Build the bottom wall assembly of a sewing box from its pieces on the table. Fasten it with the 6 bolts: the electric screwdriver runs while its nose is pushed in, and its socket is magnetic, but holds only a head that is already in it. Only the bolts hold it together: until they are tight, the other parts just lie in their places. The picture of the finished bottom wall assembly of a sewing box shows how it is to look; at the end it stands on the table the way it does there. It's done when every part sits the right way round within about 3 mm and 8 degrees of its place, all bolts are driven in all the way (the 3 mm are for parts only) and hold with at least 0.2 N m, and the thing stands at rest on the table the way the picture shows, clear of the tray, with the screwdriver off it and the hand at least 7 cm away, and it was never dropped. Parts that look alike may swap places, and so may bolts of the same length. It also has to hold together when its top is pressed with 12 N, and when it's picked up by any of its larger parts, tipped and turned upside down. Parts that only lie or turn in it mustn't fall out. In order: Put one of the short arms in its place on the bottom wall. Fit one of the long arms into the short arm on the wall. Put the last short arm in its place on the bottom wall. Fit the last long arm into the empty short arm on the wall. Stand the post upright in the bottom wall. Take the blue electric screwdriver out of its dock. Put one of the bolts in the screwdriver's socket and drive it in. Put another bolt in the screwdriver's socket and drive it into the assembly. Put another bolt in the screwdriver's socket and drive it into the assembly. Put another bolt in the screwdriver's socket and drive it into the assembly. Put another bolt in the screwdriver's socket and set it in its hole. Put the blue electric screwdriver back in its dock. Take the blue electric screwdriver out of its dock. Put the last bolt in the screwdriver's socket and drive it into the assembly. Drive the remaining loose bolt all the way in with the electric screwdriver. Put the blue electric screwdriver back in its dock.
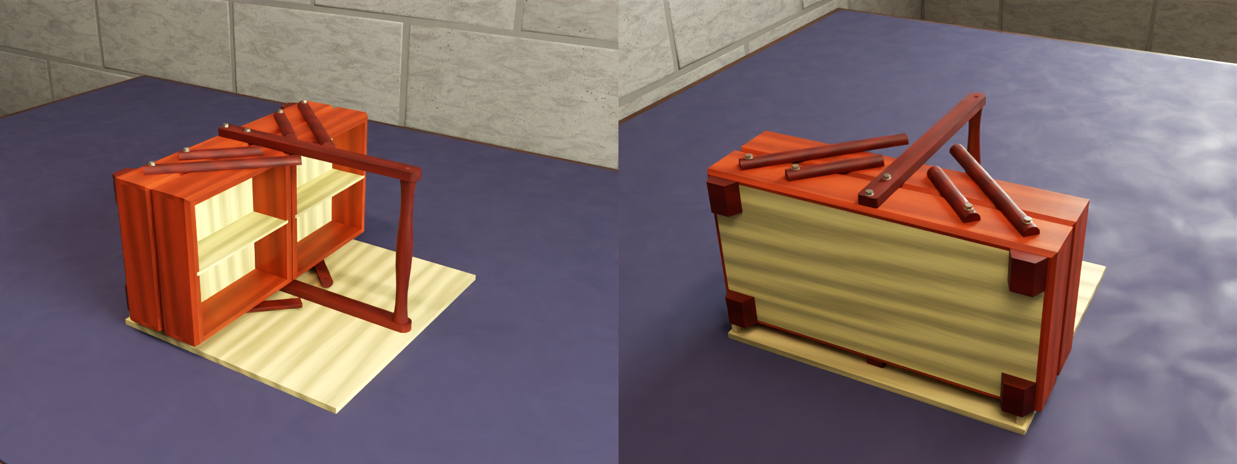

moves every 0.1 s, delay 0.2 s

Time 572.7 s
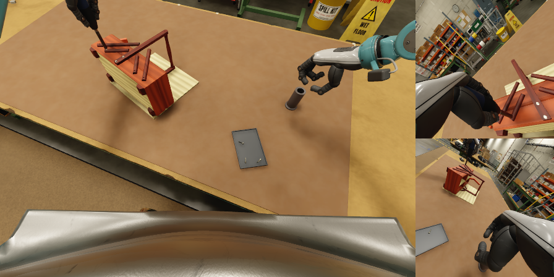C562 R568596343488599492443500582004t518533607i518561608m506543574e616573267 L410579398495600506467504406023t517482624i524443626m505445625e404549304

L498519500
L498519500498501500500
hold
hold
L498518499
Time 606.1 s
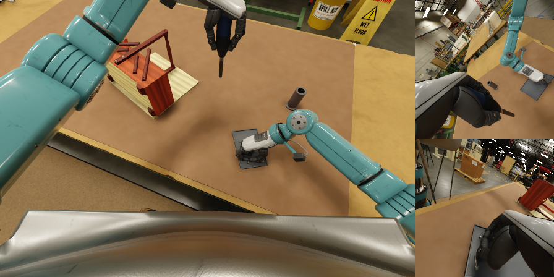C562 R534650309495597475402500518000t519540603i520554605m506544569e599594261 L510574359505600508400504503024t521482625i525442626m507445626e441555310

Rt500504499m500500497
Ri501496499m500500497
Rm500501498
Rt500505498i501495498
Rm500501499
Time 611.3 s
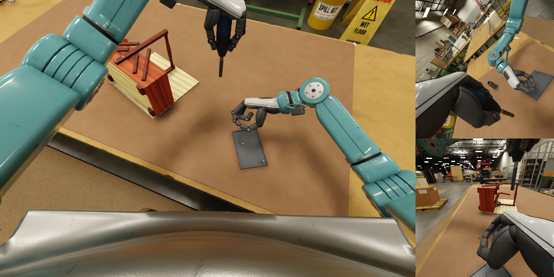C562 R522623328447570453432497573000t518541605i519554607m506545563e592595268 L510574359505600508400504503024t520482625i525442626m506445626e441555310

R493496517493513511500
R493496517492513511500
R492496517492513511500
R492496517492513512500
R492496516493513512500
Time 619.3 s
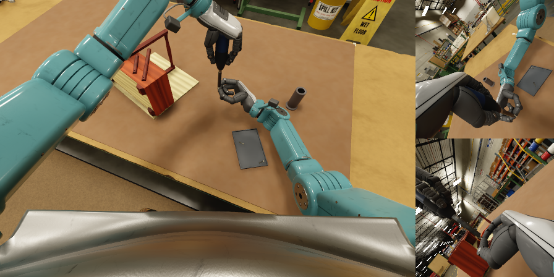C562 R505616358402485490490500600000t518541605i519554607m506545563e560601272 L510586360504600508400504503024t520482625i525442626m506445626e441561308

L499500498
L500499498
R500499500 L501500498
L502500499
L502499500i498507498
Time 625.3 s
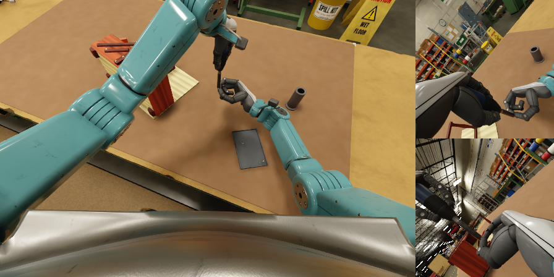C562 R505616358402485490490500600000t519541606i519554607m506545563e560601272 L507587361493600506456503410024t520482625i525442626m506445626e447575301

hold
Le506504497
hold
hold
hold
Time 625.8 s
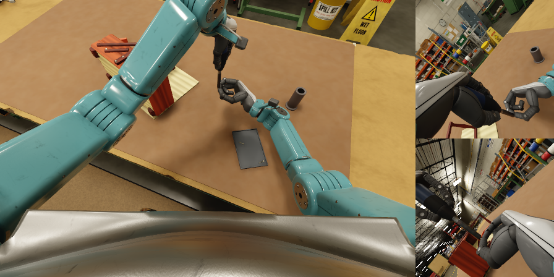C562 R505616358402485490490500600000t519541606i519554607m506545563e560601272 L507586361493600506456503410024t520482625i525442626m506445626e448575301

hold
hold
L500498500
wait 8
Rt500504497i501495497
Rt500501499i500498499
Rt500499500i500501500
Rt500499500i500502500
R500500500t500498500i500503500 Lt499481496
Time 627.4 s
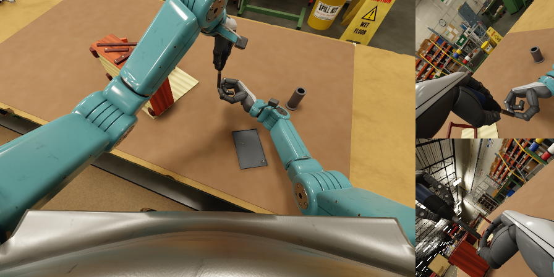C562 R505616358402485490490500600000t519541606i519554607m506545563e560601272 L507586361493600506456503410024t521482625i525442626m506445626e449576300

Rt500497500i500503500
Rt500494500i499505500m500500502 Li498508497
Rt499495500m500499506
Rt499496501m500498507
Rm500499507
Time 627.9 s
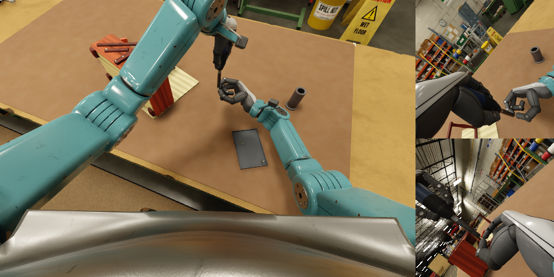C562 R505616358402485490490500600000t519537606i519558607m506545563e560601272 L507586361493600506456503410024t520482625i525442626m506445626e449576300

Rm500500502
Rt499499500m500500502 L500498500
Rm500500502 L500496500e496495503
L500493499
Rm500500502 L500491499e494491506
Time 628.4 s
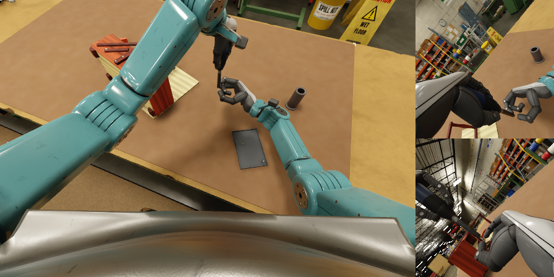C562 R505616358402485490490500600004t518533606i518561607m506543571e560601272 L507586361493600506456503410024t520482625i525442626m506445626e449576300

Rm500501502 L500489500
L499488500e496490507
L500491500
hold
hold
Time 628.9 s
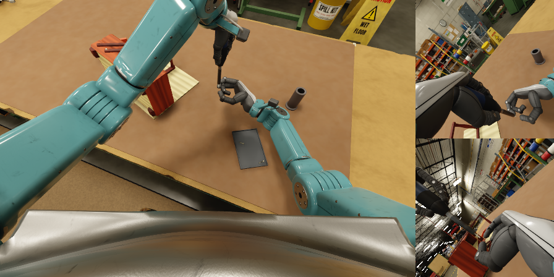C562 R505616358402485490490500600004t518533606i518561607m506544574e560601272 L507582361493600506456503410024t520482625i525442626m506445626e447571303

hold
hold
hold
hold
hold
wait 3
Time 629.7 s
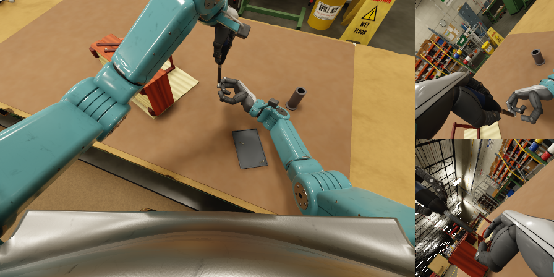C562 R505616358402485490490500600004t518533606i518561607m506544574e560601272 L507581361493600506456503410024t520482625i525442626m506445626e446571304

hold
hold
hold
hold
hold
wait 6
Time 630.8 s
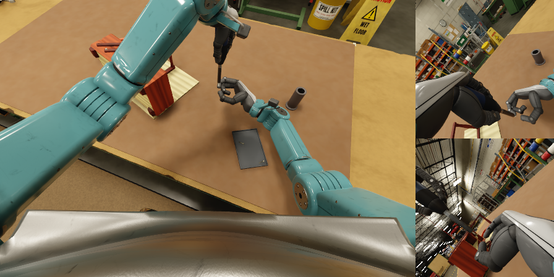C562 R505616358402485490490500600004t518533606i518561607m506544574e560601272 L507581361493600506456503410024t520482625i525442626m506445626e446571304

hold
hold
hold
hold
hold
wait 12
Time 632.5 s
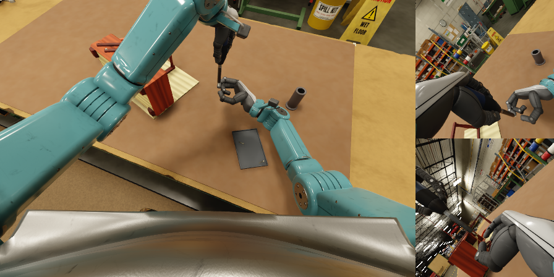C562 R505616358402485490490500600004t518533606i518561607m506544574e560601272 L507581361493600506456503410024t520482625i525442626m506445626e446571304

hold
hold
hold
hold
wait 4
R502500499 L499494500e496494503
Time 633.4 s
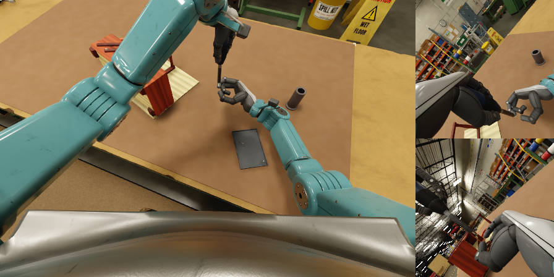C562 R505616358402485490490500600004t518533606i518561607m506544574e560601272 L507581361493600506456503410024t520482625i525442626m506445626e446571304

R505501499 L497484501500501500500e492485508
R512504498i500501500 L492472505499503499500e485474513
R521506496 L485462509499506499500e478463516
R527506495500499498500 L480461513500507500500e476462514
R528503494501498494500 L478467515500507500500
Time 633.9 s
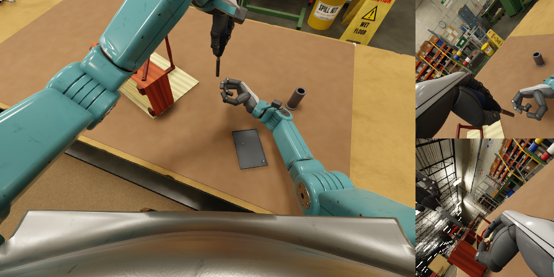C562 R509617358402485491490500600005t518533606i518561607m506544574e561601272 L505573363494600506454503411024t520482625i525442626m506445626e443565307

R526498494502497490500 L477478516499506499500
R524493495504496486500 L476488517499505499500
R521489495504495484500 L475495517500504500500
R520488494504495482500 L475498517501504500500
R520488494504495482500 L476499517500504500500
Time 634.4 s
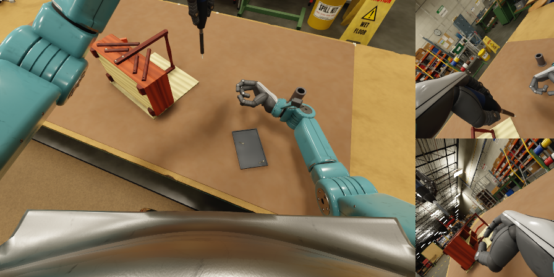C562 R524616355401505485485498599005t518533606i518562607m506544574e575601268 L492561372496600506443503418024t520482625i525442626m506445626e432552311

R521488494504495482500 L476499516500504500500
R521487495504494482500 L475498516500504500500
R520487495505494482500 L475498516501504500500
R520487495505495482500 L475499516500504500500
R519489494504495482500 L475499517500504500500
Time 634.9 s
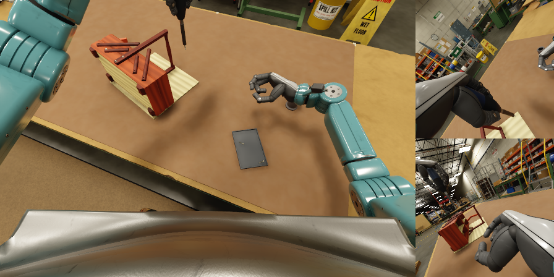C562 R533612352409535478475497597005t518533606i518562607m506544574e588597267 L480561380496600507438503422024t520482625i525442626m506445626e428550310

R520488494504495482500 L476499517500504501500
R519488494504494483500e524481503 L478499516500504500500
R519488494505494483500 L480499514500504500500
R519489494506494483500 L482499512500504500500
R519489494507495483500 L485499510501503500500
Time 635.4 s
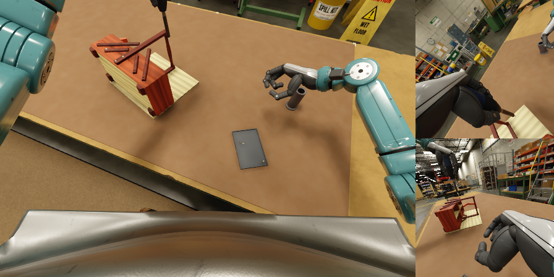C562 R546606348430566474465499594005t518533606i518562607m506544574e603587269 L467561389497600507432503427024t520482625i525442626m506445626e425545311

R518489494507494483500 L489499507501502500500
R518488494508494484500 L492499505500502501500
R518489493508494484500 L493498505500502501500
R518490493508494484500 L493499504500502500500
R518490494508493484500 L493499504500502500500
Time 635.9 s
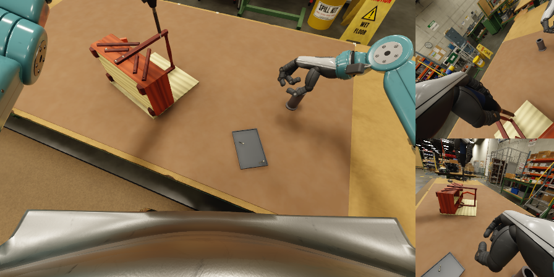C562 R555602346453586479456498590005t518533606i518562607m506544574e610580269 L461561393497600508428503430024t520482625i525442626m506445626e425542311

R517490493508493484500 L493499505500502500500
R516490493508494485500 L494498505500502500500
R514492494506495487500 L494499503500502500500
R510495496505496490500 L496498502
R506497498503498494500 L497499502
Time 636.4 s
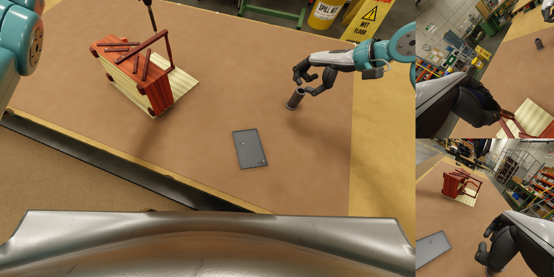C562 R566597343483598489445500584005t518533606i518562607m506544574e617572267 L457561395498600508426504433024t520482625i525442626m506445626e427537312

hold
hold
hold
hold
hold
hold
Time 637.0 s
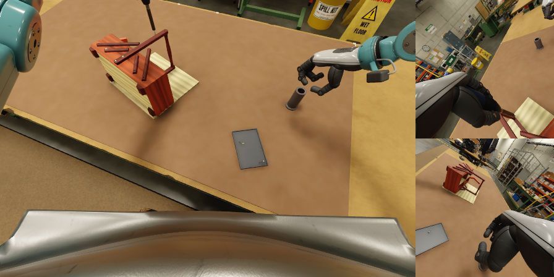C562 R568596342489599492444500583005t518533606i518562607m506544574e618571266 L457561396498600508425504434024t520482625i525442626m506445626e427537312

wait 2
B503506502
B508518507
B513532513
B518543518
B521550520
L500499500500501500500 B522551520
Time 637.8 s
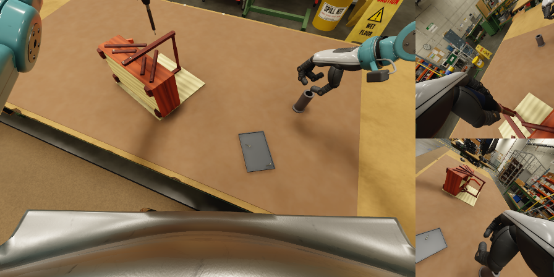C562 R568596342488599492444500583005t518533606i518562607m506544574e615571268 L457561396498600508425503433024t520482625i525442626m506445626e423537313

B520548519
B517540516
B512529512
B506514506
hold
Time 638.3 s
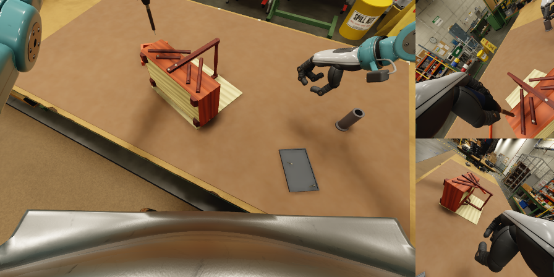C562 R568596342489599492444501583005t518533606i518562607m506544574e619571266 L457561396498600508425504434024t520482625i525442626m506445626e428536312

hold
hold
L498500500
hold
hold
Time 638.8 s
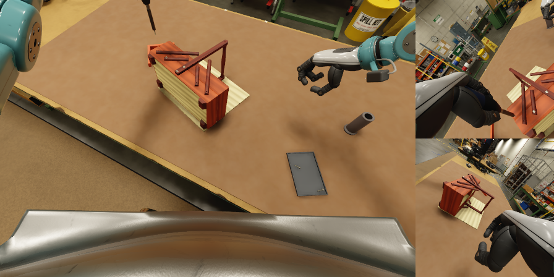C562 R568596342489599492444500583005t518533606i518562607m506544574e618571266 L457561396498600508425504434024t520482625i525442626m506445626e427536312

hold
hold
hold
hold
hold
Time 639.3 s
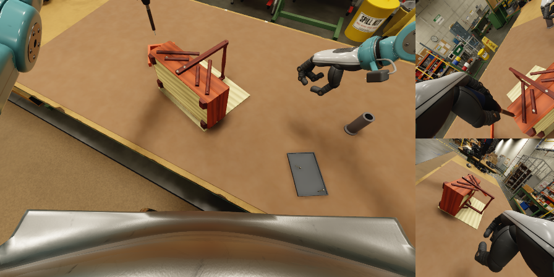C562 R568596342489599492444500583005t518533606i518562607m506544574e618571266 L457561396498600508425504434024t520482625i525442626m506445626e427537312

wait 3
L500500500
L500506500
L501514500
L500520500
L500522500
L500519500t498481496
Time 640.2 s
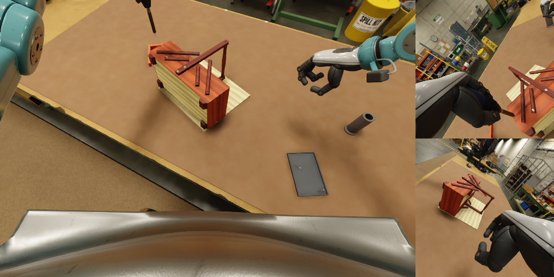C562 R568596342489599492444500583005t518533606i518562607m506544574e618571266 L457564396498600508425503434024t520482625i525442626m506445626e427539312

L500513500
L500506500
hold
hold
hold
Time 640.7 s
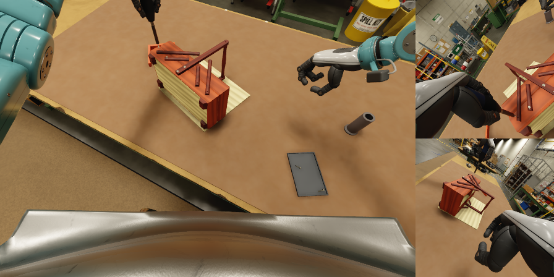C562 R568596342489599492444500583005t518533606i518562607m506544574e618571266 L457572396498600508425504434024t520482625i525442626m506445626e426544311

hold
hold
Lt499481496
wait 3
Lm499513492
hold
hold
Lm500512493
hold
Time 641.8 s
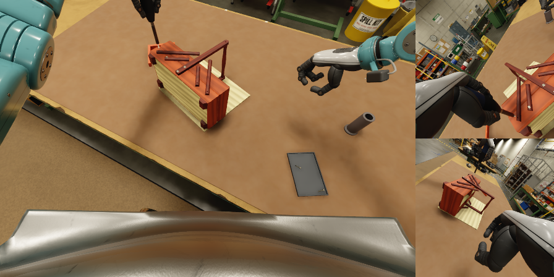C562 R568596342489599492444500583005t518533606i518562607m506544574e618571266 L457573396498600508425504434024t520482625i525442626m505445625e426544311

hold
hold
hold
hold
hold
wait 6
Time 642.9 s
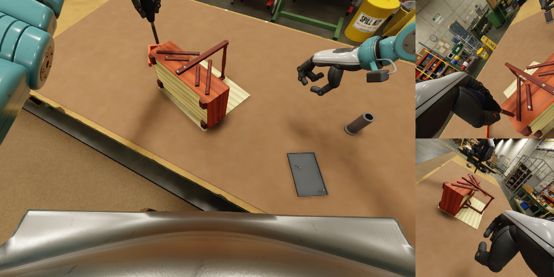C562 R568596342489599492444500583005t518533606i518562607m506544574e618571266 L457573396498600508425504434024t520482625i525442626m506445626e426544311

hold
hold
hold
hold
hold
hold
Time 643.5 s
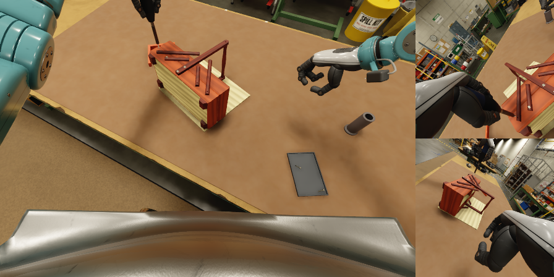C562 R568596342489599492444500583005t518533606i518562607m506544574e618571266 L457573396498600508425504434024t520482625i525442626m506445626e426544311

hold
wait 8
L500499499
L500500498
L500502497501500501500
L500503497
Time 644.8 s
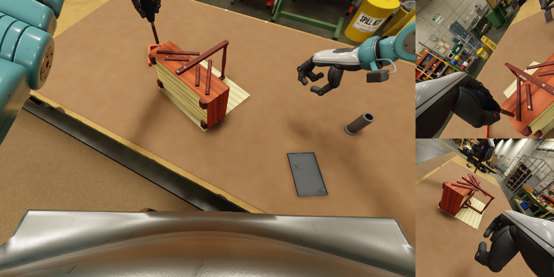C562 R568596342489599492444500583005t518533606i518562607m506544574e618571266 L457572396498600508425504434024t520482625i525442626m506445626e426545311

L499502497
L499501499
L500500500
L500500500
L500500500
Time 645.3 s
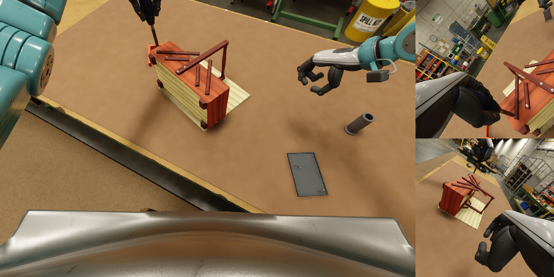C562 R568596342489599492444500583005t518533606i518562607m506544574e618571266 L456574395497600509425503434024t520482625i525442626m506445626e424547310

L500500500
L500501500
L500499500
hold
hold
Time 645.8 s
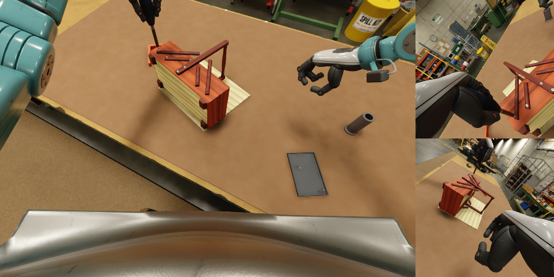C562 R568596342489599492444500583005t518533606i518562607m506544574e618571266 L457574395497600509425504434024t520482625i525442626m506445625e424547310

hold
hold
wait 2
L500498499
L500497499
L500497500
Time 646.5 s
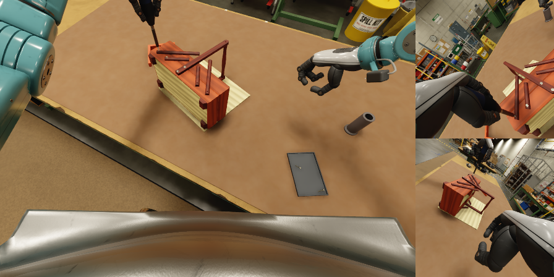C562 R568596342489599492444500583005t518533606i518562607m506544574e618571266 L457574395497600509425503434024t520482625i525442626m506445625e424547310

hold
hold
hold
hold
hold
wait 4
